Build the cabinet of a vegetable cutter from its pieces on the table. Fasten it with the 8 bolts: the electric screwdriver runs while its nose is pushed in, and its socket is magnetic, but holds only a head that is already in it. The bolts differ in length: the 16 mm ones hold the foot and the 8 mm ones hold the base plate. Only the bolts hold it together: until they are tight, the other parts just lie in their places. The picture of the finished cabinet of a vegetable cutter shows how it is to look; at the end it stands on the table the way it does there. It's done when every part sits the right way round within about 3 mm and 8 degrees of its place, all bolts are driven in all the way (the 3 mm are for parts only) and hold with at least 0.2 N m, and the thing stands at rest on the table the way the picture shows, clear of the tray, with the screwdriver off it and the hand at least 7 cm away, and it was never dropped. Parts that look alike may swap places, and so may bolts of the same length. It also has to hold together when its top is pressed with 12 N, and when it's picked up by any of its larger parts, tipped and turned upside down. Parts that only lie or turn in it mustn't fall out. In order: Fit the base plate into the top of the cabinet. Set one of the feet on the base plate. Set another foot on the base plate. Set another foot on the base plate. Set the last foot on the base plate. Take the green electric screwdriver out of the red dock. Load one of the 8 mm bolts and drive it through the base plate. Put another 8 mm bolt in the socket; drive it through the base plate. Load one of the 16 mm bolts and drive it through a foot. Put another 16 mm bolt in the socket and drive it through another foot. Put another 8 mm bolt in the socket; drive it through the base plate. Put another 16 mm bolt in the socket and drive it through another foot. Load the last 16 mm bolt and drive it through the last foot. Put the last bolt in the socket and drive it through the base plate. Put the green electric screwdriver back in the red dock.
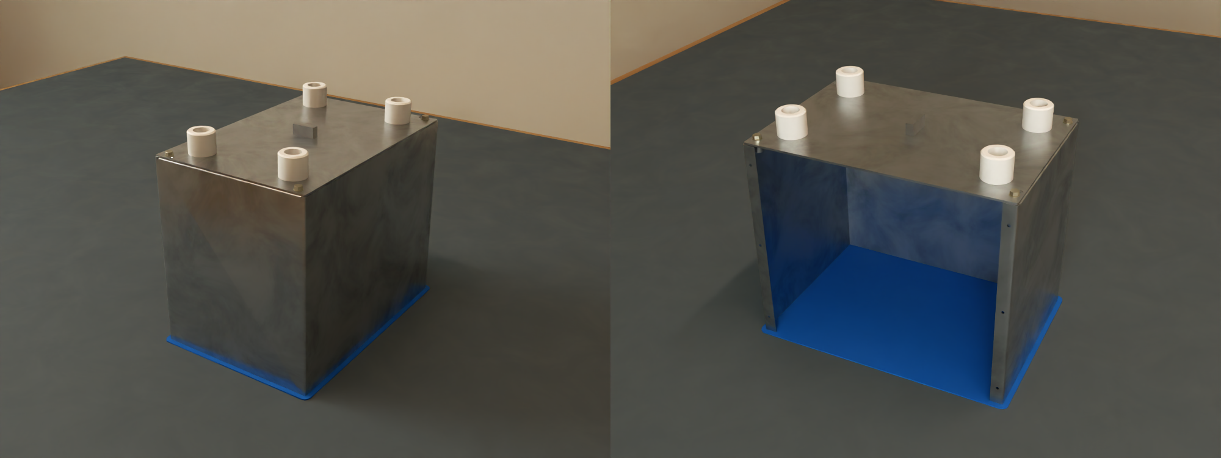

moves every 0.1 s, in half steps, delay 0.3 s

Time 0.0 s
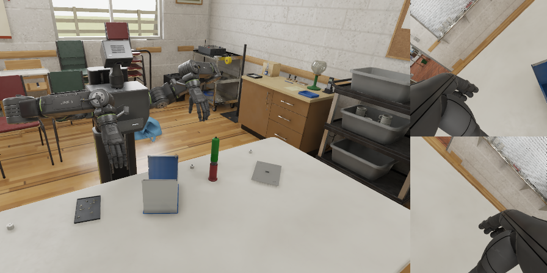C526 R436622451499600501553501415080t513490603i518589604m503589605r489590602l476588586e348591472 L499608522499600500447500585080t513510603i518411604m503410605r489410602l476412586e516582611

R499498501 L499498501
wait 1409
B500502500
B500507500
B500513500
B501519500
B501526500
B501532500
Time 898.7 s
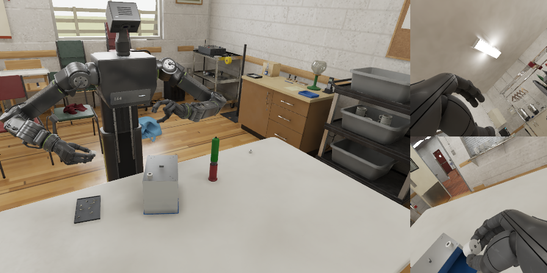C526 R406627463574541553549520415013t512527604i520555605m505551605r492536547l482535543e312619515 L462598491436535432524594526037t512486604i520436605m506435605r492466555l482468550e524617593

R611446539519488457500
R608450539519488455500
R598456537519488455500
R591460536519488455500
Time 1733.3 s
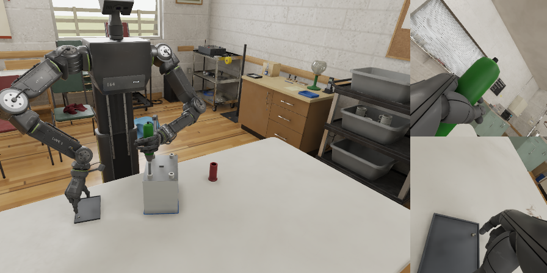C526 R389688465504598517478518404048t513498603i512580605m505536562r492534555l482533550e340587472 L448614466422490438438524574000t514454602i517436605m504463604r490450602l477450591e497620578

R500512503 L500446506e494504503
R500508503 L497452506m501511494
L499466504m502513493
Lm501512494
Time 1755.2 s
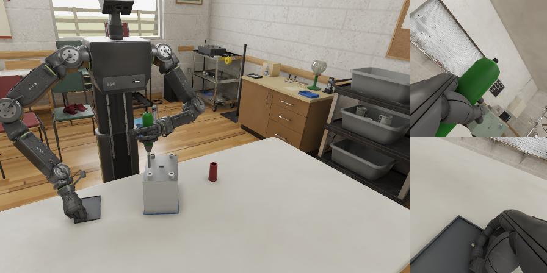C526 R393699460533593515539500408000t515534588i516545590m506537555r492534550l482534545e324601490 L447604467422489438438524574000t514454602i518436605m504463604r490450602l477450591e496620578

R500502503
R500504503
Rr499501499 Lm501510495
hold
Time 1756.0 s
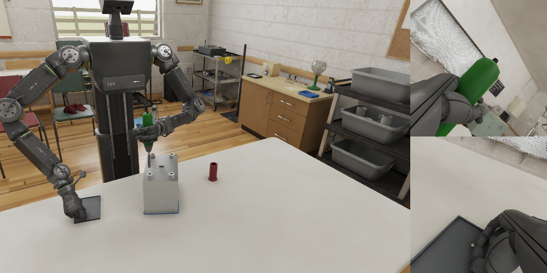C526 R393699460533593514539500408000t515533588i516545590m506537553r491536547l482535543e324601490 L447604467422489438438524574000t513454602i518436605m504462604r490450602l477450591e496621578

Lm501510495
R500500503
R500494503
R500486503 Lm501511494
R500476503
R500470503t501504499i501496499
R500472503 Lm501510495
R499480501
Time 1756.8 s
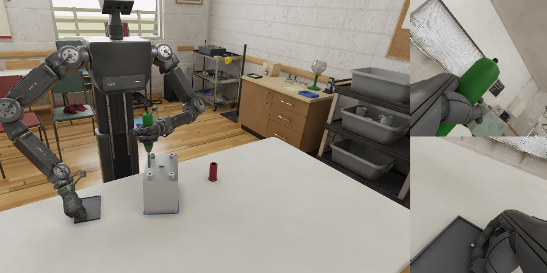C526 R393699460533593515540500408000t515533589i516545590m506537553r491536547l482535543e324600489 L448604466422489438438524574000t513454602i518436605m504463604r490450602l477450591e496621578

R500488503t500505498i500496498
Ri500496497 Lm501511494
R500496503
hold
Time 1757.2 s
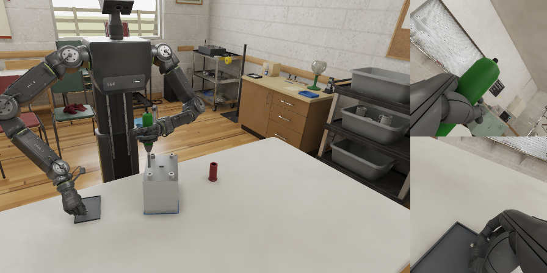C526 R393694460533593514539500408000t515534590i517544591m506537553r491536547l482535543e322597488 L447604467422489438438524574000t513454602i518436605m504462604r490450602l477450591e496621578

Lm501510495
Rt501504498
hold
Lm501511494
R500496503
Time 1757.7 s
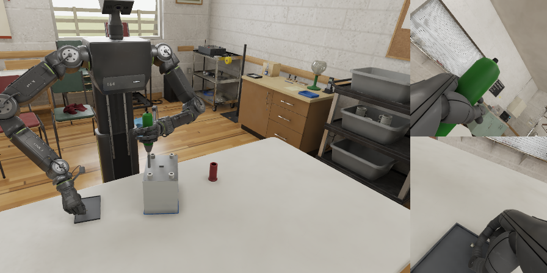C526 R393694460533593514539500408000t515534590i516545591m506537553r491536547l482535543e322597488 L447604467422489438438524574000t514454602i518436605m504463604r490450602l477450591e496621578

R503492503
R509478506 Lm501510495
R518456507
R531434511503498497500
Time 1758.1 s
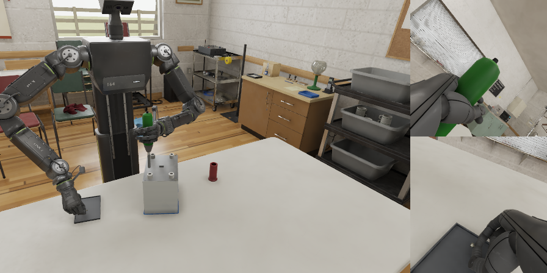C526 R393694460533593514539500408000t515534590i516545591m506537553r491536547l482535543e322597488 L447604467422489438438524574000t513454602i518436605m504463604r490450602l477450591e496621578

R545416517508494491500 Lm501511494
R551414519513490484500
R551422519518484476500
R547434518524480470500 L499496507m501510495
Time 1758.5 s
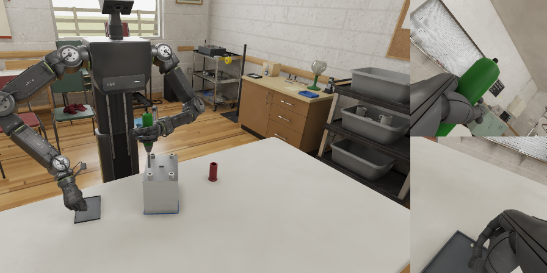C526 R395690460533593514539500408000t515534590i516545591m506537553r491536547l482535543e321593487 L447604467422489438438524574000t513454602i518436605m504462604r490450602l477450591e496621578

R543442514527478464500 L494494511497498500500
R541448512528478463500 L486488526492498506500
R538450512528478463500 L472482546483496511500m501511494
R537452514528478463500 L458470568473500516500
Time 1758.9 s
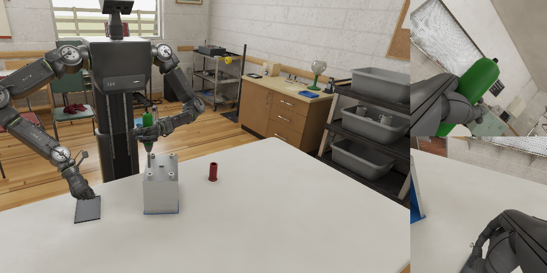C526 R403676463540589523545503411000t515534590i516545591m506537553r491536547l482535543e319587485 L448604467422489438438524574000t514454602i518436605m504463604r490450602l477450591e496621578

R537454514528476463500i501496498 L446460587465504519500
R535458515528476463500 L440452592461512520500m501510495
R534460514529476464500e523530497 L441454591459520519500
R530462512529478464500 L447464580459530516500
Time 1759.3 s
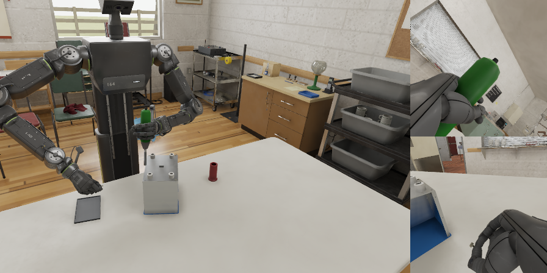C526 R411666466554572544558506419000t515534590i516545591m506537553r491536547l482535543e319587484 L444601472424481438435526571000t513454602i518436605m504463604r490450602l477450591e493624583

R526466511529478464500 L454476564462538513500m501512494
R520470511527480464500 L461488546468540507500m501512493
R516476510522480469500 L469498529472540503500m501510495
R511482508518484476500 L479504516480532500500m501509495
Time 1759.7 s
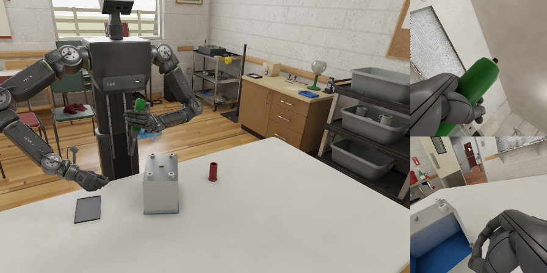C526 R417659468559551562570506429000t515534590i516544591m506537553r491536547l482535543e322591484 L434594487423460450437535570000t513454602i518436605m504462604r490450602l477450591e494624585

R507490507513490484500t501505498 L487506507487524499500
L494504503493514499500m501510495
R501496504504498496500 Lm502512493
Ri500495497
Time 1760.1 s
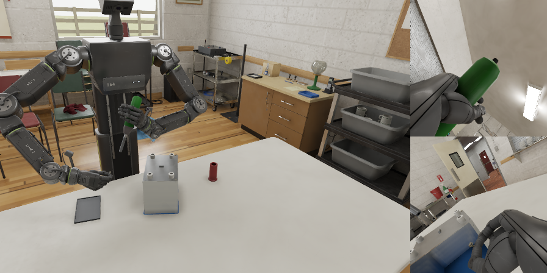C526 R420654470559532574577502437000t515534590i516544591m506537553r491536547l482535543e327596483 L429593493417451472449543575000t514454602i518436605m504463604r490450602l477450591e499619577

Rt500505497 Lm501511494
Ri501495498 L501496504499500499500
hold
Lm501509496
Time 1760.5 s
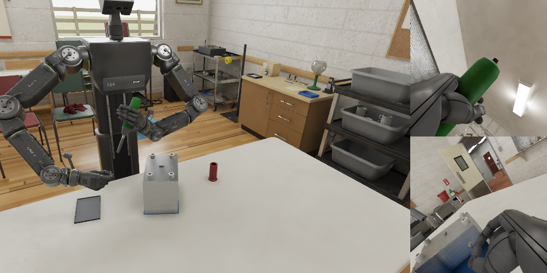C526 R420653470558525577580501440000t516534590i516544591m506537553r491536547l482535543e329597483 L428594494415450481456547577000t513454602i518436605m503463604r490450602l477450591e499617574

Lm501508496
Lm501509496
Lm502512493
Lm502513492
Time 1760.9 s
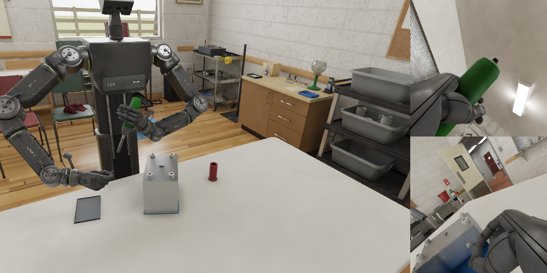C526 R420653470558525577580501440000t515535590i516543590m506537553r491536547l482535543e329597483 L428594494415450482456547576000t514454602i518436605m504463604r490450602l477450591e500617574

Lm502512493
Lm501510495
Lm501509496
Lm501509496
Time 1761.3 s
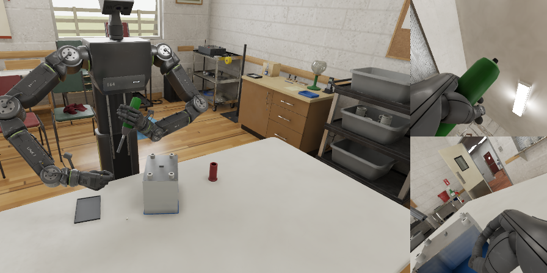C526 R420653470558525577580501440000t515535590i516543591m506537553r491536547l482535543e329597483 L428594494415450482456547576000t513454602i518436605m503463604r490450602l477450591e500617574

Li500507500m501509496
hold
Lt500475486m501510495
Lm502511493
Lm501511494
Lt500474485m501510495
Lm501509496
Li500507499m501509496
hold
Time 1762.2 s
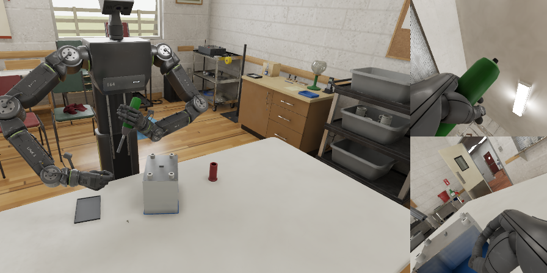C526 R420653470558525577580501440000t515535590i516543591m506537553r491536547l482535543e329597483 L428594494415450482456547576000t513455602i517436605m503463604r490450602l477450591e500617574

Lm501510495
Lm502511494
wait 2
Lm502511494
Lm502512493
Lt501475486
Lm502510495
Lm501509495
Lt500474485
Lm502510495
Lm501510495
Lt500475485
Lm502512493
hold
Lt500477487m502513492
hold
Lm502511494
Lt500476486m501509496
Ll500501499
hold
Lm501509496
hold
Lm501509495
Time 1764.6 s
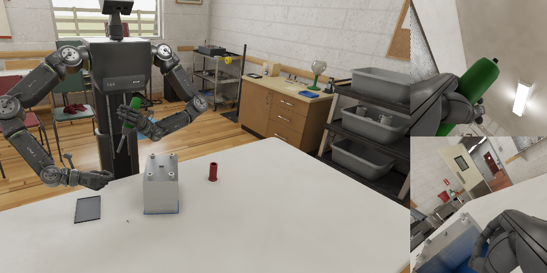C526 R420653470558525577580501440000t515535590i516543591m506537553r491536547l482535543e329597483 L428594494415450482456547576000t514453601i517437604m504463604r490450602l476450591e500617574

hold
Lm501511494
Lm502512493
Ll501500500
Lm501510495
Lm502511494
hold
Lm501511494
hold
hold
Lm501509496
hold
hold
Lm501511494
Lt500477487m502512493
Lm501511494
Lm501510495
Lt500476486
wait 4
Lm501510494
hold
hold
Lm501511494
Lm501512494
Lm501511494
Lm501510495
hold
hold
L500498503
L497502500501496501500
L500496503499500499500
hold
hold
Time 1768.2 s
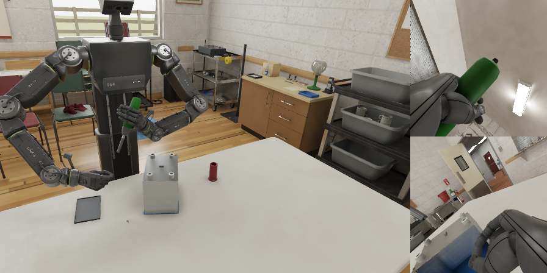C526 R420653470558525577580501440000t515535590i516543591m506537553r491536547l482535543e329597483 L428594494415450482456547576000t514453601i517437604m504463604r490450602l477450590e500617574

hold
hold
hold
hold
